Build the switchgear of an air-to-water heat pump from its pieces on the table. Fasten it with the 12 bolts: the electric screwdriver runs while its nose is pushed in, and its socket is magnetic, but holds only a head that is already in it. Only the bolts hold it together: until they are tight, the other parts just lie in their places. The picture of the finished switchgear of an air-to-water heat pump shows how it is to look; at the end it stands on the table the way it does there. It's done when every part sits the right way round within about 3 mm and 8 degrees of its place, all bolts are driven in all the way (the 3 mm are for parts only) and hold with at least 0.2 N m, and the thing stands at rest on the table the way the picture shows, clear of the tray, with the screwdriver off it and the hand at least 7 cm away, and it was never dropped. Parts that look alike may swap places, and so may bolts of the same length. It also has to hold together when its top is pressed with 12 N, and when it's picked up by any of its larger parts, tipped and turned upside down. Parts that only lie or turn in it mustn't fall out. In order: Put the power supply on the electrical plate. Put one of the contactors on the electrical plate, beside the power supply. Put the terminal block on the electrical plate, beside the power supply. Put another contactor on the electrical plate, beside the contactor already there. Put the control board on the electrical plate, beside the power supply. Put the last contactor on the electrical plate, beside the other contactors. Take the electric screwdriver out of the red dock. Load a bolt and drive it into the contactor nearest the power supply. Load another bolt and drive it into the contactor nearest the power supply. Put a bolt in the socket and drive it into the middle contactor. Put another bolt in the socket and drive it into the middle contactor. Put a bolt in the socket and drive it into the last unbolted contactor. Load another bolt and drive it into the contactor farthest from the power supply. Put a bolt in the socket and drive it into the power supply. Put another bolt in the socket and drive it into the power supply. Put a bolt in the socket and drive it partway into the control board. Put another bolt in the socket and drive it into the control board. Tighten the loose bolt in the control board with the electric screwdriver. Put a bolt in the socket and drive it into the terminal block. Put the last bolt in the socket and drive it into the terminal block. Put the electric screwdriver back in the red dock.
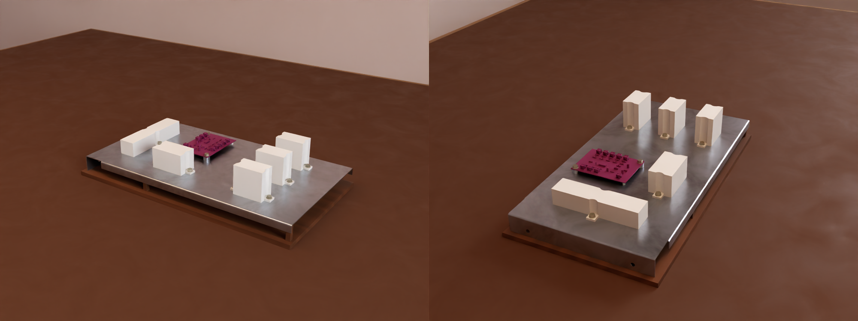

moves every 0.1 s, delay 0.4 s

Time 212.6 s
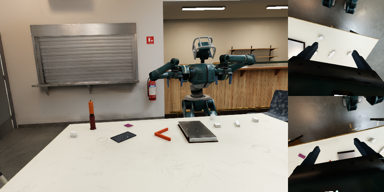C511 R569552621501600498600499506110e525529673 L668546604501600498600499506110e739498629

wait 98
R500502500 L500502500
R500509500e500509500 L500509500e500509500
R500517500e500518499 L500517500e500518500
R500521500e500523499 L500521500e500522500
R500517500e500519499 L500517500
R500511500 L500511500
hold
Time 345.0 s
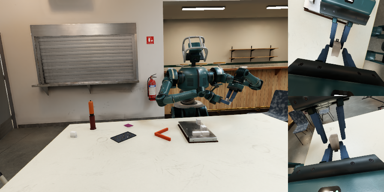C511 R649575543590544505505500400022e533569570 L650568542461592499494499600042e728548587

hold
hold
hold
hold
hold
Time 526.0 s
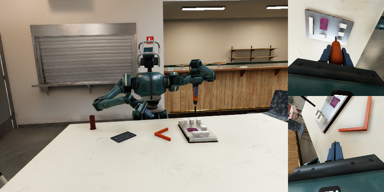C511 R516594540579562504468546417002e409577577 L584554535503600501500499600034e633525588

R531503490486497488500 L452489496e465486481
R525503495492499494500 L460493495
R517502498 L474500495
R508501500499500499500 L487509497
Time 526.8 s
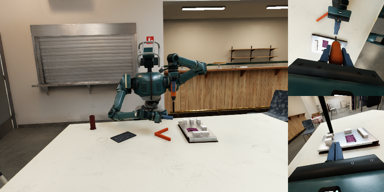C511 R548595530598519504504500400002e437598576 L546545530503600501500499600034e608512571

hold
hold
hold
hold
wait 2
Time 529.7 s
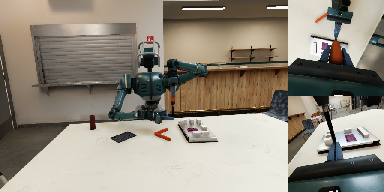C511 R548596530598520504504500400002e438598577 L546554530502600501500499600034e609516570

L499500501
L500496500
L498497500501501501500
L499499500
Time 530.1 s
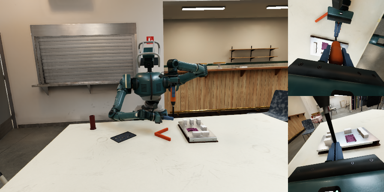C511 R548596530598520504504500400002e438598576 L546554529502600501500499600034e609516570

R500501500500500500500 L500500500500500500500
hold
hold
hold
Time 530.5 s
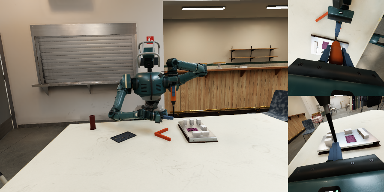C511 R548595530598519504504500400000e438598576 L547552529504600500500500600034e609515570

hold
hold
hold
hold
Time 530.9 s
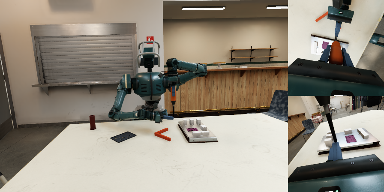C511 R548595530598520504504500400000e438598576 L547553529504600501500499600034e609515570

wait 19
R500500500500500500514
R500500500500500500509
hold
hold
hold
hold
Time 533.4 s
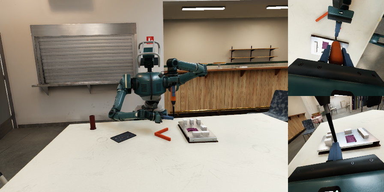C511 R548595530598519504504500400002e438598576 L547553529504600501500499600034e609515570

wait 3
L500494501
L501486501
R493499500 L510485502
R484499500 L523490503
R476500498497499503500 L537496504
R471502495492498507500 L547498505500500501500
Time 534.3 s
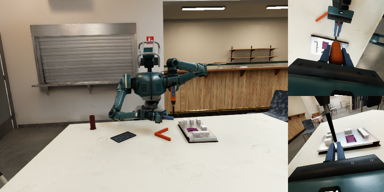C511 R548595530598519504504500400008e438598576 L547552529504600501500499600034e609515570

R465505491485496513500 L553500507e536506528
R459509488478493519500 L554501507e533501532
R452510486474489523500 L546504507
R447511484473486526500 L535510506
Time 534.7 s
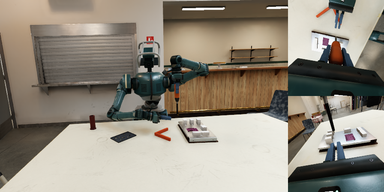C511 R542595530598521504505498400008e433597577 L555548530504600500500500600034e614515574

R444511483473483527500 L522518505
R444511483475481527500 L510524504
R443510482477478527500 L502528504
R444510483480476527500 L499527502e505508503
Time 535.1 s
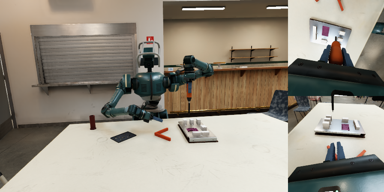C511 R525598525589545503518472406008e423588574 L577549533502600500500500600034e628517586

R443510483482474527500 L499525502
R443510484484472527500 L499520502
R444509485487472527500 L499513502
R446507485491472526500 L500504500500500501500
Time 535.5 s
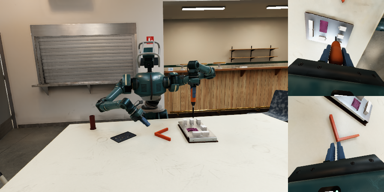C511 R501603518564577501556454431008e415575570 L583559535503600500500500600034e633523590

R452507486494475523500 L500500500
R461508489497479519500
R475513493498486513500
R488517497499493507500
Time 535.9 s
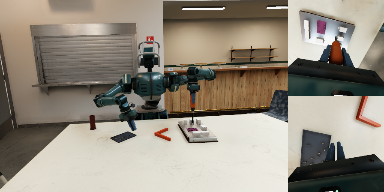C511 R477607510530595499591471471008e413565567 L582568536503600500500500600034e635525591

R496514499
R499506500
hold
hold
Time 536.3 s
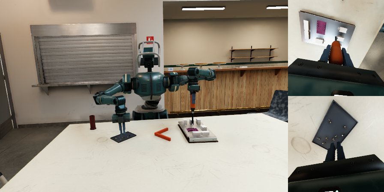C511 R460611505503600498600497502008e413561565 L583568536502600500500500600034e635526591

hold
hold
hold
hold
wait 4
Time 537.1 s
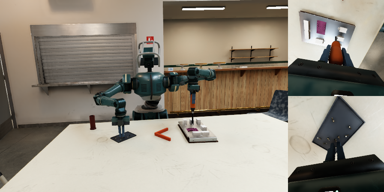C511 R459615505501600497600499503008e413562565 L583568536502600500500500600034e635526591

hold
L501500502
L501502504
L501502503
L500501501
L499500501
L498500502
L499500501
L499500498
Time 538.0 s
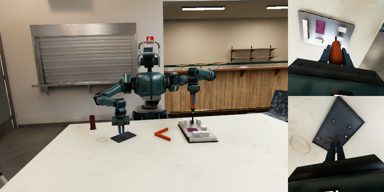C511 R459615505501600497600499503008e413562565 L583569537502600500500500600034e635526592

L500500497
L501500498
L503500500
L503499501
